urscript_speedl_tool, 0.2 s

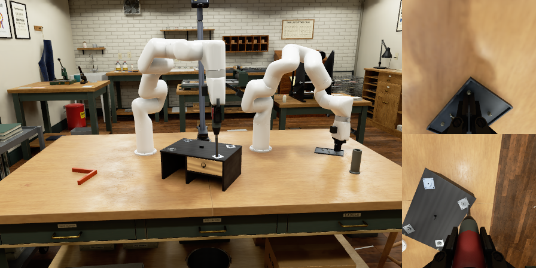R 57 267 1198, 2 100 1, 8 0 -100, 36. L 750 556 1650, -6 100 -2, 22 0 -98, 2. Camera 585, 0 27 96, 100 1 0

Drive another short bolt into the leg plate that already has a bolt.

speedl(in_tool([0.000, -0.017, 0.007, 0.00, 0.00, 0.00]), a=5) # right
rq_move(255) # right
speedl(in_tool([0.000, 0.000, 0.000, 0.00, 0.00, 0.00]), a=5) # left
rq_move(254) # left
